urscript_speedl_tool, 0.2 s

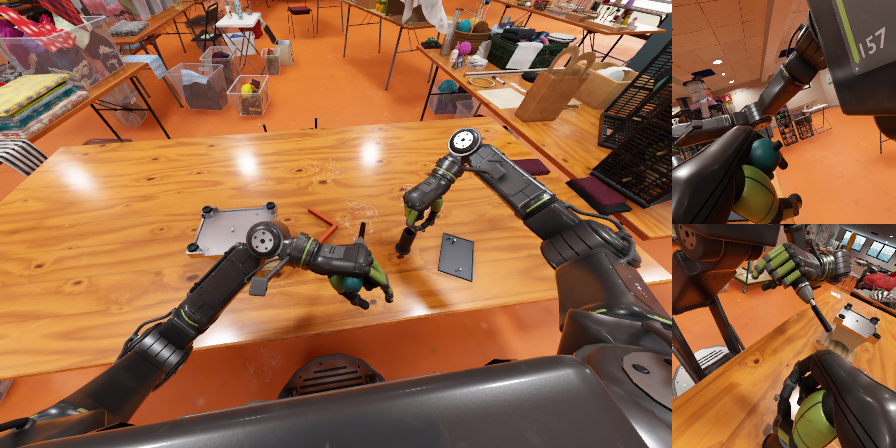R 217 468 346, 5 95 -32, -93 -7 -37, 0, tips 18 41 106, 20 54 107, 6 45 65, -10 43 57, -22 41 52. L 71 406 142, 57 72 -40, -79 61 -4, 20, tips 15 -23 124, 15 -71 125, 7 -44 74, -9 -37 71, -21 -33 68. Base. Head -8 52. Camera 612, 0 79 62, 100 0 0

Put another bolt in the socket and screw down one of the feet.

speedl(in_tool([-0.052, 0.152, -0.057, 0.03, 0.52, 0.52]), a=5) # right
rq_move(255) # right
set_thumb([0.000, 0.000, 0.000]) # right
set_index([0.003, -0.003, -0.005]) # right
set_middle([0.000, 0.000, 0.000]) # right
set_ring([0.000, 0.000, 0.000]) # right
set_little([0.000, 0.000, 0.000]) # right
speedl(in_tool([0.000, 0.000, 0.000, 0.00, 0.00, 0.00]), a=5) # left
rq_move(203) # left
set_thumb([0.000, 0.000, 0.000]) # left
set_index([0.000, 0.000, 0.000]) # left
set_middle([0.000, 0.000, 0.000]) # left
set_ring([0.000, 0.000, 0.000]) # left
set_little([0.000, 0.000, 0.000]) # left
set_base([0.000, 0.000, 0.00])
set_head([0.00, 0.00])
